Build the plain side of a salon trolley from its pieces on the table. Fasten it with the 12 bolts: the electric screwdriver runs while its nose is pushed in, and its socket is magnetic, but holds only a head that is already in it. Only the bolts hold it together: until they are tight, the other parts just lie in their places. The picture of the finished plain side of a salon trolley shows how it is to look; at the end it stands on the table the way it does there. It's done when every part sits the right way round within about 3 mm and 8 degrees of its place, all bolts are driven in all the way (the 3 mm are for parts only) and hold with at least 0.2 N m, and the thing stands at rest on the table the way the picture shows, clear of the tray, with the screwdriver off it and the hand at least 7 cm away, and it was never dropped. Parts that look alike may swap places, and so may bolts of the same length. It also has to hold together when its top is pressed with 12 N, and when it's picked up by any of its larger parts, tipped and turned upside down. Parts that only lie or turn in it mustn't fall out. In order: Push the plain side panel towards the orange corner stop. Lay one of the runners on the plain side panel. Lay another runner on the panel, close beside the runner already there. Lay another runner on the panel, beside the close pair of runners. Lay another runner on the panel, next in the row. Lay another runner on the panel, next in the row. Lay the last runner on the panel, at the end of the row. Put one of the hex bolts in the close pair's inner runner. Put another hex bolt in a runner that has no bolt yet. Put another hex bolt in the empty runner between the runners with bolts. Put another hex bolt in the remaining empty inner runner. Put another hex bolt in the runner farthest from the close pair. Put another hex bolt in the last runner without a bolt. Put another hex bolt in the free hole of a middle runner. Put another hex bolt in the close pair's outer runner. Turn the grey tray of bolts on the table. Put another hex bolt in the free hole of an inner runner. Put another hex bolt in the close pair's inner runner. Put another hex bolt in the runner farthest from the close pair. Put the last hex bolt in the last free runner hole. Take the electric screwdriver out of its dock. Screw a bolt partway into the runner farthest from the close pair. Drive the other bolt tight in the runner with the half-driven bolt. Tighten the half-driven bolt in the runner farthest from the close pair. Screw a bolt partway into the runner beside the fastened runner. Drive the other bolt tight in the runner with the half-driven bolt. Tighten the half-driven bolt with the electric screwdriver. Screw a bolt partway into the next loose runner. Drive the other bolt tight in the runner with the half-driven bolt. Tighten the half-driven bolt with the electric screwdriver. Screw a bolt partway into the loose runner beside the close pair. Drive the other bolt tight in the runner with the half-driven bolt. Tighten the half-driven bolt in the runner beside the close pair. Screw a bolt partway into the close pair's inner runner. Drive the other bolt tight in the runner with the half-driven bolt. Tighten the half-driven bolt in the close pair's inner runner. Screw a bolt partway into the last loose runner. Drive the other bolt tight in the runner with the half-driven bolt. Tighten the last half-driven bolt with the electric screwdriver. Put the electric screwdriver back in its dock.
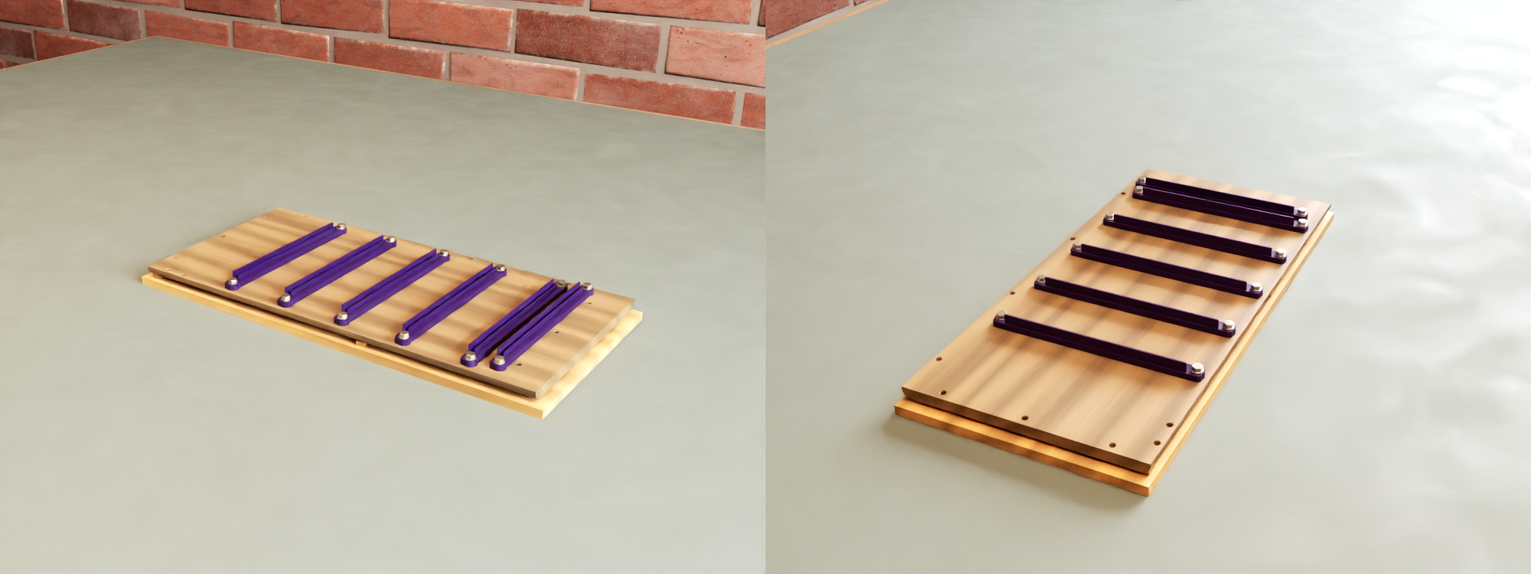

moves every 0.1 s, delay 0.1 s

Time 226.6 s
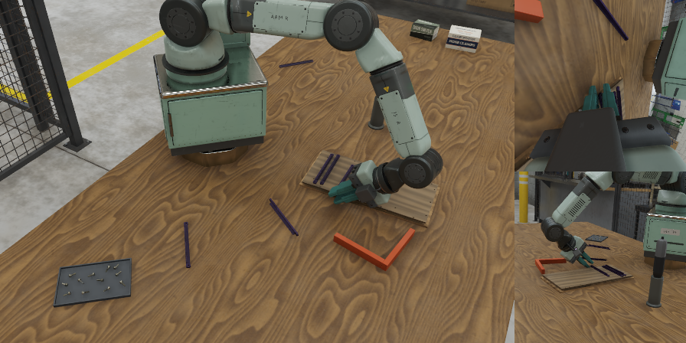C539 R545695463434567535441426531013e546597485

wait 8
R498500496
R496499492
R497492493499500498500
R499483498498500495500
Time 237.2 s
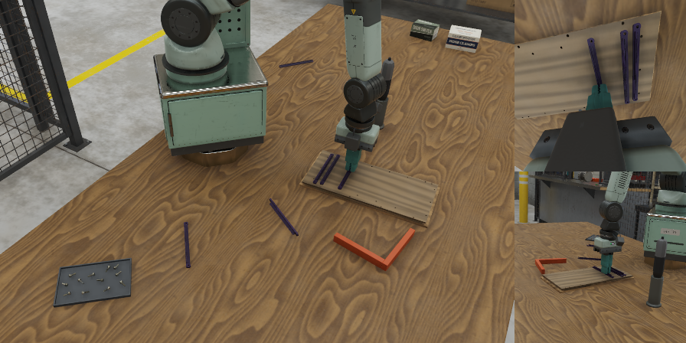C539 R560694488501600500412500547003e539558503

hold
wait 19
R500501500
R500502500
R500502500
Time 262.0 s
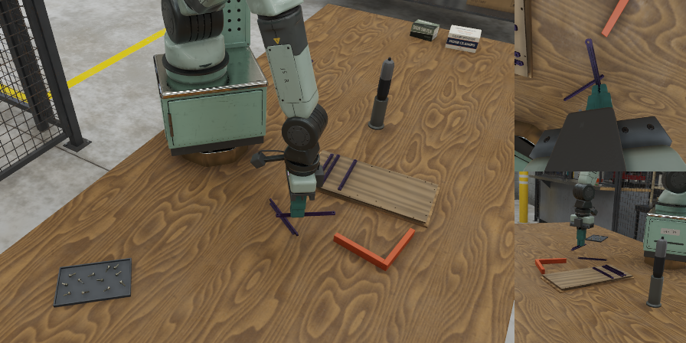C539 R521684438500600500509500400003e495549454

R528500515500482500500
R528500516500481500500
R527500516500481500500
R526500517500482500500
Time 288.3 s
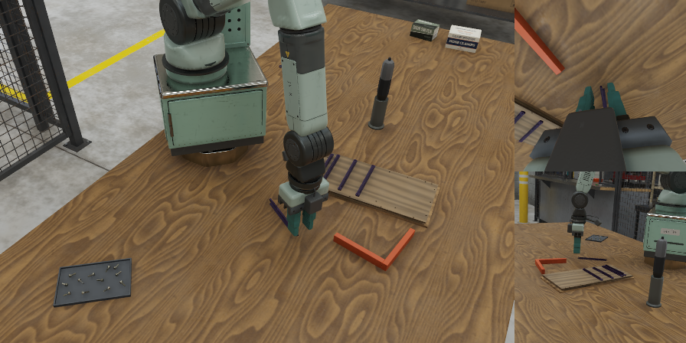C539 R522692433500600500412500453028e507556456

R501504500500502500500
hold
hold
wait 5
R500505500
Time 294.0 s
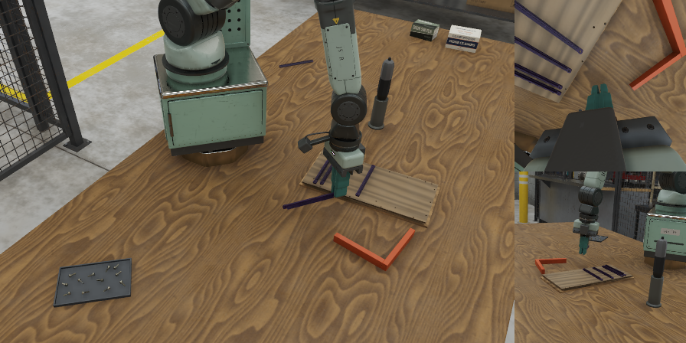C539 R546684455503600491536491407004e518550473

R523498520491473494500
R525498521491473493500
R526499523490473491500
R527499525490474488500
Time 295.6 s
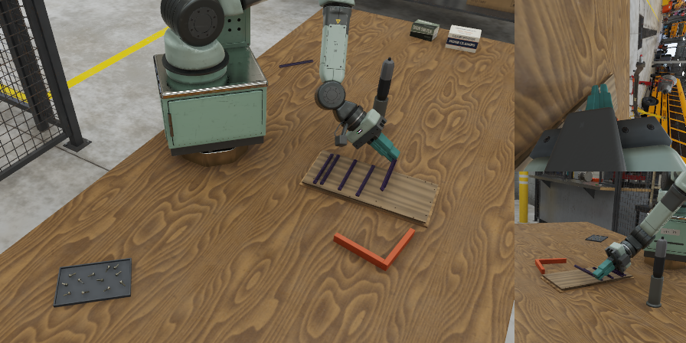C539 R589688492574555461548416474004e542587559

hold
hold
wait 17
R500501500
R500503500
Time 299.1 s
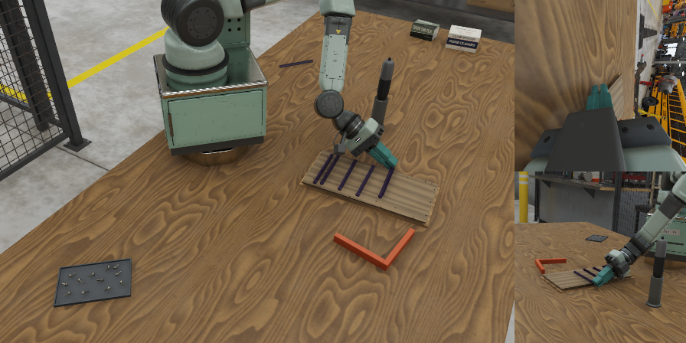C539 R589695492574555461548416475004e544593557

R500500500500500500509
hold
hold
hold
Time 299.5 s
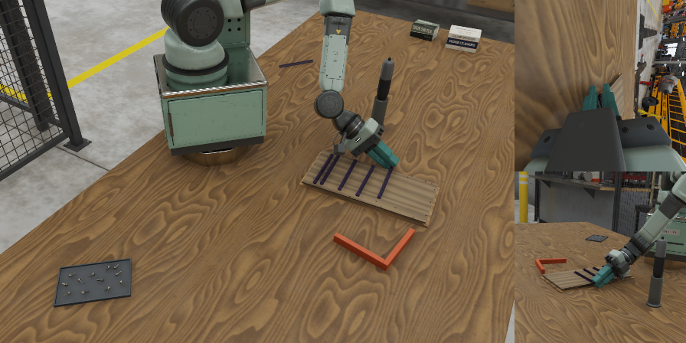C539 R589695492574555461549416475013e544593557

hold
hold
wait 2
Re502498495
hold
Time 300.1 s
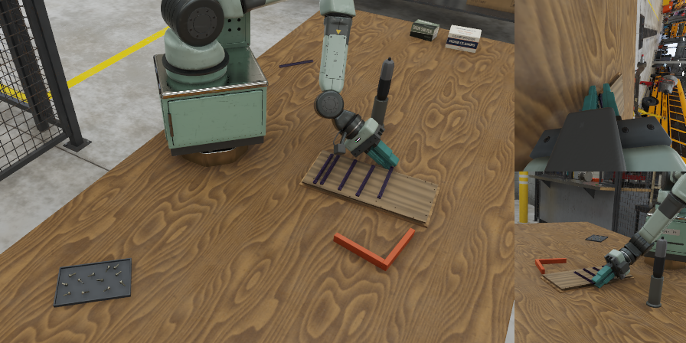C539 R589695492574555461548416475013e544593557

hold
hold
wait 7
R501500501
R503499505
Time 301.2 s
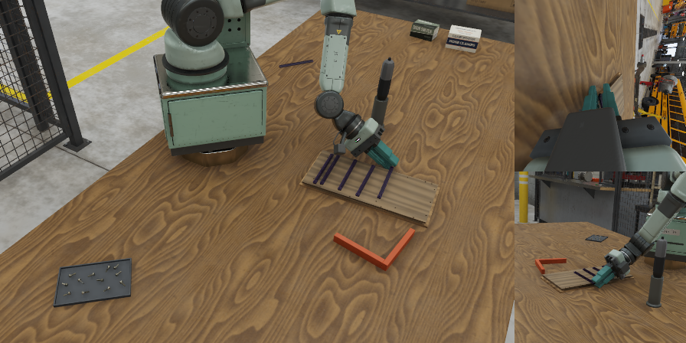C539 R589695492574555461548416475013e545592556

R504497508
R503490507502500502500
R500484502503500505500
R496484494505500510500
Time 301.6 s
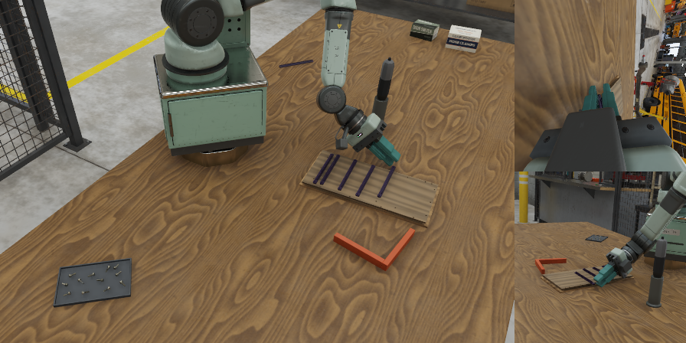C539 R590692495573557462550418473013e544589557

R493489489507500514537
R491492485508500516500
R490494485509500517500
R491494485509500516500
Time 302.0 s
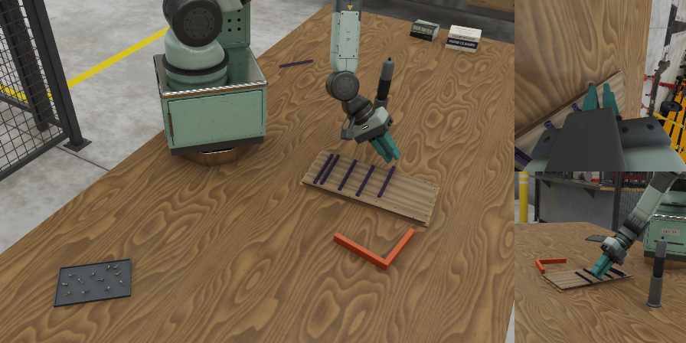C539 R586687490559574468566433465021e543572545

R491494484509500516500
R490494484509500517500
R489494484509500517500
R490495484508500516500
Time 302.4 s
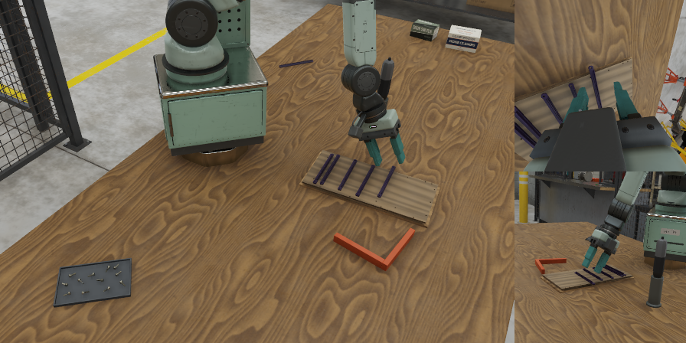C539 R582685483539590479579456458050e540558522

R490495483508500516500
R490495483509500516500
R491495484509500516500
R491497486508500515500
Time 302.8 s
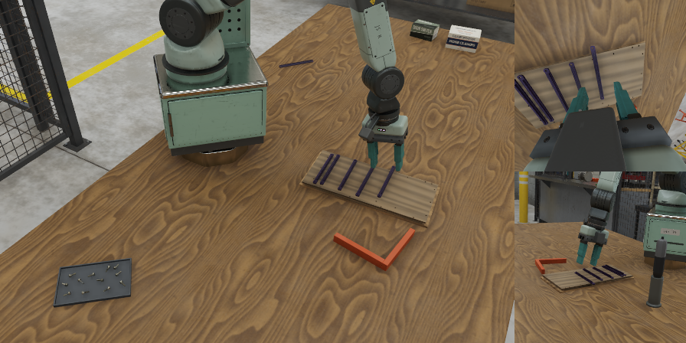C539 R577683475514599492587484454050e530553486

R492498488507500513500
R493500491505500508500
R495501494503500504500
hold
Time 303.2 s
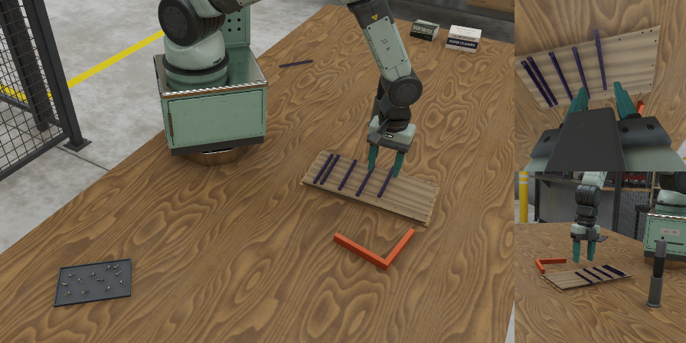C539 R574682471501600499588499453050e527557476

R500500499500500501500
R500500500
hold
Re502499505
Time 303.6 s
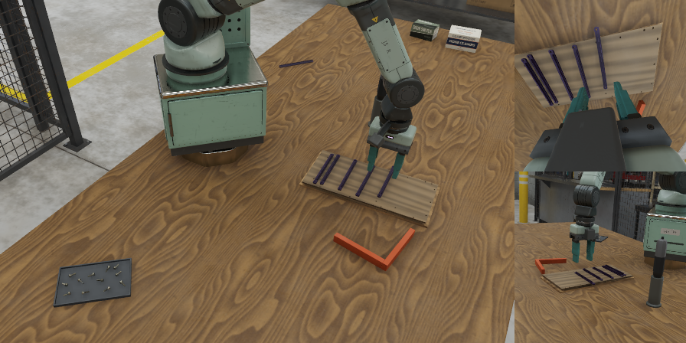C539 R574682471500600500588500453050e526557475

hold
hold
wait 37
R500500500500500500468
R501502501
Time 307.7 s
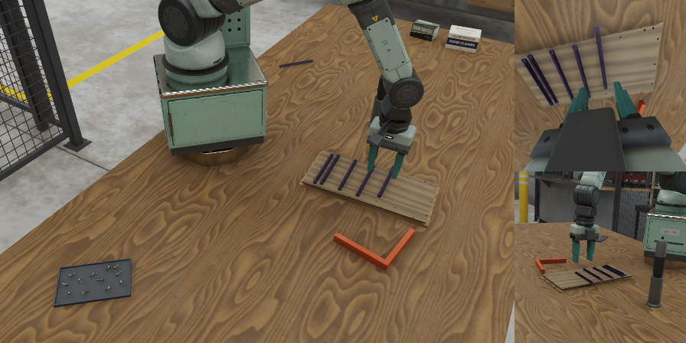C539 R574682471500600499588500453050e527557476

R504505502
R507511503500501500500
R509516504500502500500
R508520504
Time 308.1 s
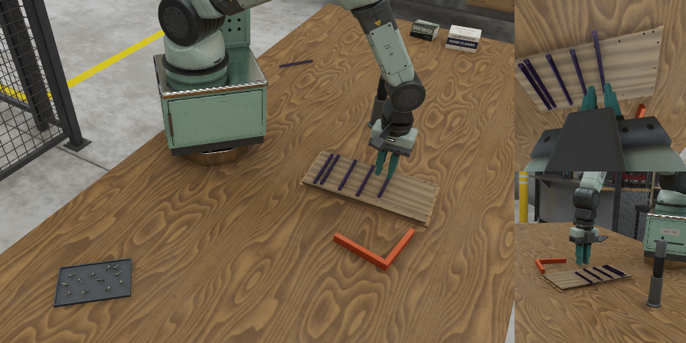C539 R576685472500600500588500452018e529559477

R506521502500501500500
R503518501
R501512501
R500506500
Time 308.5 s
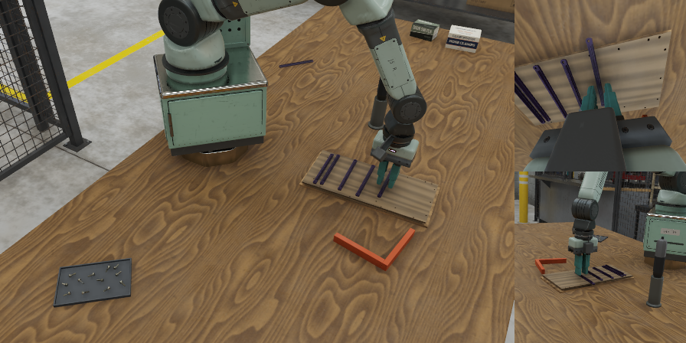C539 R578693473499600500587500451018e533567477

R500502500500500500482
hold
hold
hold
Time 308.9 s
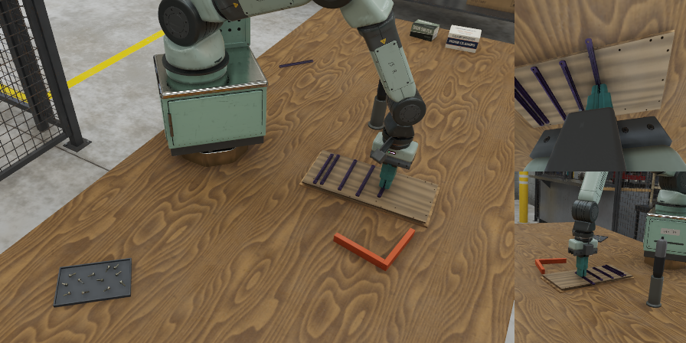C539 R578694473499600500587500451003e534568477

hold
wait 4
Re498501495
hold
hold
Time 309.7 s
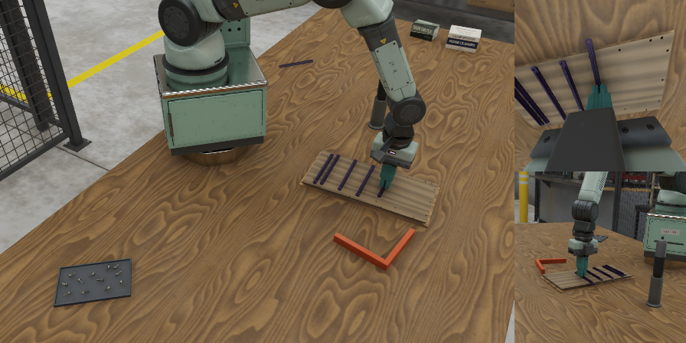C539 R578694473499600500587500451003e534568476

hold
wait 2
R498499497
R493498489500498500500
R491497486500497500500
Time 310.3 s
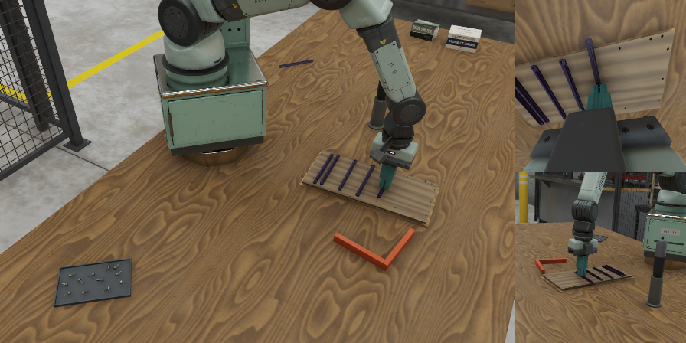C539 R578694472499600500587500451003e533568475

R494498492
hold
hold
hold
hold
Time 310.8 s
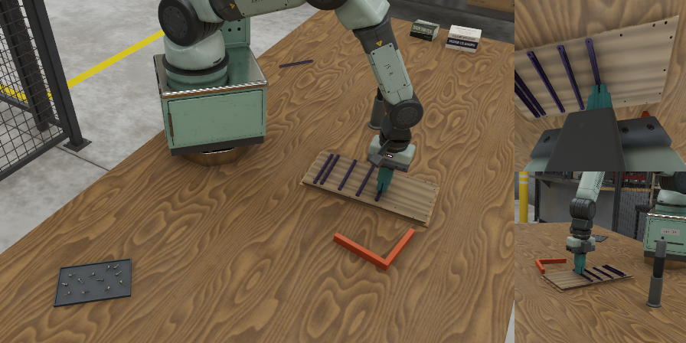C539 R576693469499600500588500453003e531567473

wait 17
R500501499
R500503499
hold
R500501500
hold
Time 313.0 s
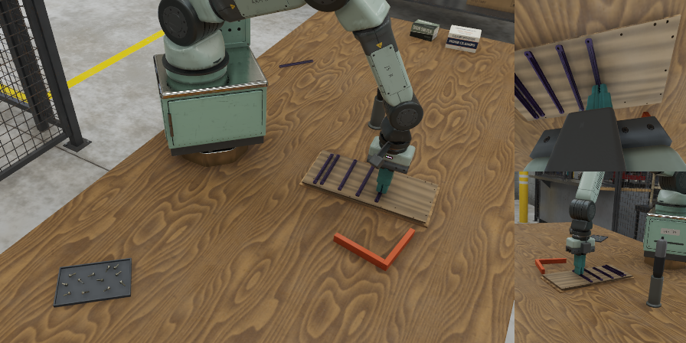C539 R575694468499600500588501453003e531567473

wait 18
R500500500500500499514
R500500500500500499507
hold
hold
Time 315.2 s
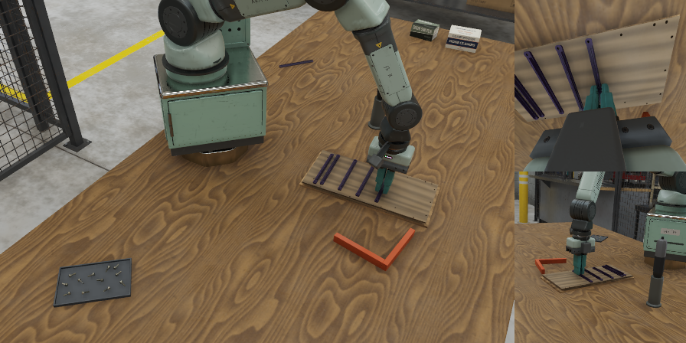C539 R576694468500600500588500453015e531567473

hold
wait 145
R500498500
R500493500
R499487505500501500500
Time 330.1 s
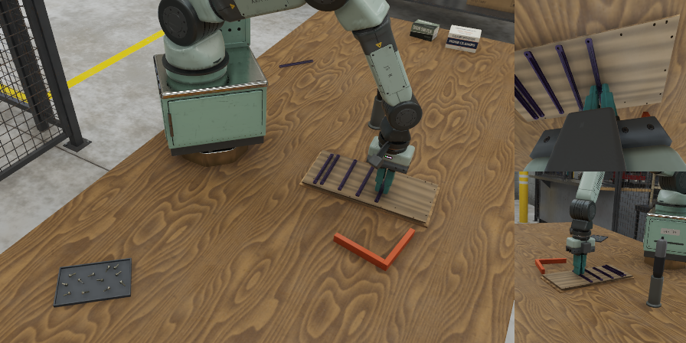C539 R575694468500600500588500453010e530566473

R497481514
R495479526500502501500
R492480536500504501500
R489483542500505500500
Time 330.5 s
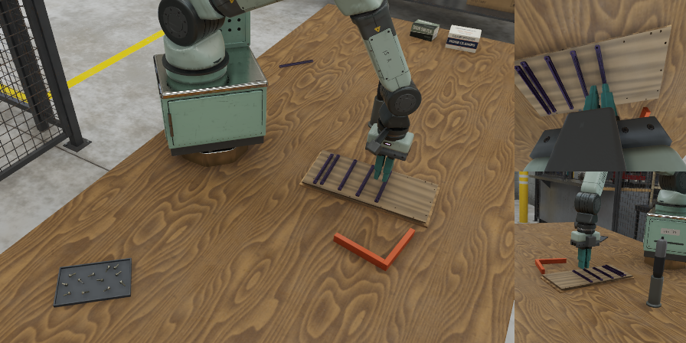C539 R574687474500600500588500452010e529560477

R487486544500506500500
R489490536500505500500e498486519
R495495518e495497496
R499499504e494505480
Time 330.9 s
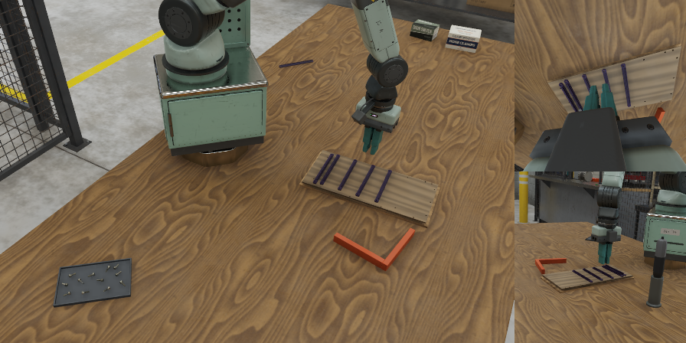C539 R569680492500600499583499445010e529551487

Re493509474
Re492511472
R500500500e491513470
Re491515470
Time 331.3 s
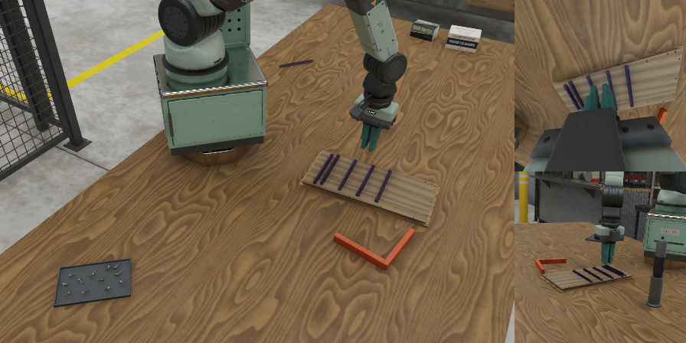C539 R569680493500600499583500445010e525555476

Re490518468
Re489521468
Re488525467
Re488529467
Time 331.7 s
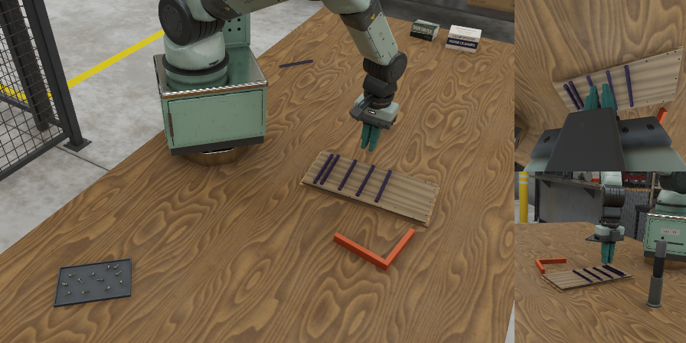C539 R569680493500600499583500445010e520564462

Re488533469
R499500504501501500540e489533473
R493496520500503500540e498515492
R487493536500504500540
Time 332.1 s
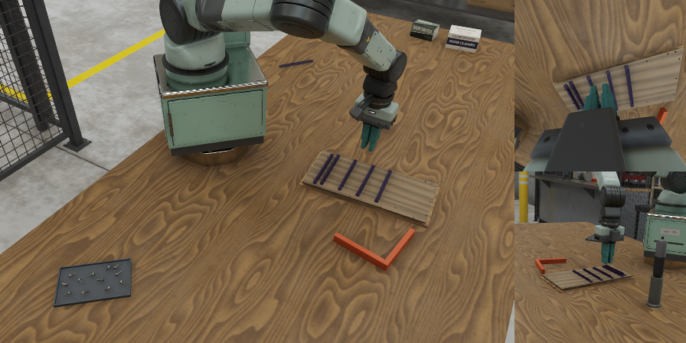C539 R569680493500600500583500444010e516575452

R485492543500505500540
R484493545500506500531e515489520
R483493545500506500500
R483493544500506501500
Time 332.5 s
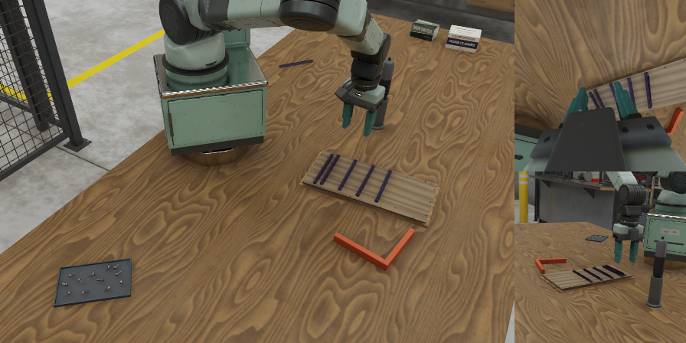C539 R563677510500600499579499438058e521572458

R483494545500506501500e518495524
R483495545501507500500
R483495546501507500500
R485495544500507500500e519498530
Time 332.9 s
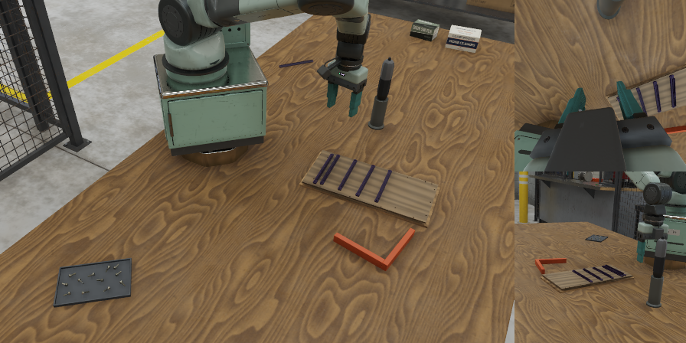C539 R556675530500600499572499431060e529569469

R485496545500507500500
R486497546500507500500
R488497546500507500500
R489498547501507500500e517505537
